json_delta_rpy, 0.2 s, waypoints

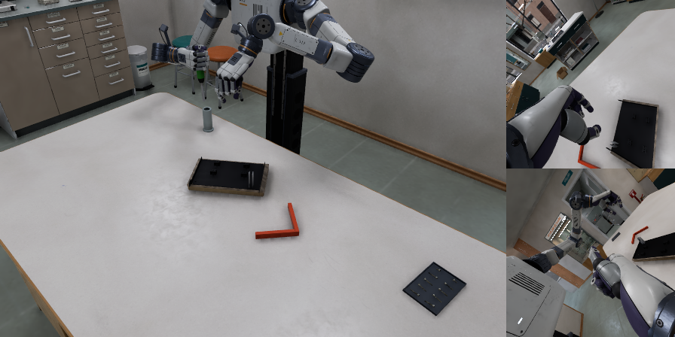R 304 -48 329, -87 50 0, 50 87 0, 0, tips 54 100 78, 22 37 69, 5 35 72, -11 39 77, -29 48 79. L 551 300 339, 0 0 -100, -98 17 0, 16, tips 15 -25 124, 16 -69 125, 6 -43 74, -10 -40 66, -22 -39 59. Base. Camera 1297 1085 856, -59 -55 -59, -68 73 0

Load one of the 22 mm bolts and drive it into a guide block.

{"right": {"position": {"x": -0.2, "y": 0.0, "z": 0.4}, "rotation": {"roll": -0.1, "pitch": -0.3, "yaw": 0.0}, "thumb": {"thumb_x": 0.0, "thumb_y": 0.0, "thumb_z": 0.1}, "index": {"index_x": 0.0, "index_y": 1.6, "index_z": -4.4}, "middle": {"middle_x": 0.1, "middle_y": 2.3, "middle_z": -4.7}, "ring": {"ring_x": 0.0, "ring_y": 0.5, "ring_z": -3.6}, "little": {"little_x": 0.3, "little_y": 0.0, "little_z": -1.2}}, "left": {"position": {"x": -0.2, "y": 0.1, "z": 0.1}, "thumb": {"thumb_x": 0.1, "thumb_y": 0.2, "thumb_z": 0.0}, "index": {"index_x": -0.6, "index_y": 0.7, "index_z": -0.1}, "middle": {"middle_x": 0.0, "middle_y": 0.4, "middle_z": -0.2}, "ring": {"ring_x": 0.0, "ring_y": -0.3, "ring_z": -0.1}, "little": {"little_x": 0.3, "little_y": -0.4, "little_z": -0.7}}, "base": {"forward": 0.0, "left": 0.1, "turn_left": 0.0}}
